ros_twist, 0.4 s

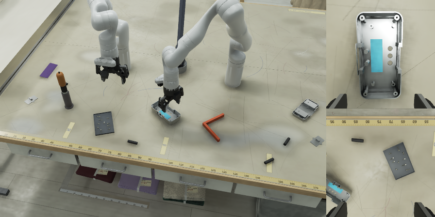R 498 -217 301, 0 0 -100, 0 -100 0, 85. L 412 35 98, -1 0 -100, -79 61 1, 85. Camera 1592 258 1328, -68 -15 -72, -21 98 -1

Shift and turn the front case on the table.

right_twist: {linear: {x: 0.000, y: 0.000, z: 0.000}, angular: {x: 0.00, y: 0.00, z: 0.00}}
right_gripper: {position: 0.085}
left_twist: {linear: {x: -0.001, y: -0.003, z: -0.042}, angular: {x: 0.02, y: -0.01, z: 0.02}}
left_gripper: {position: 0.085}
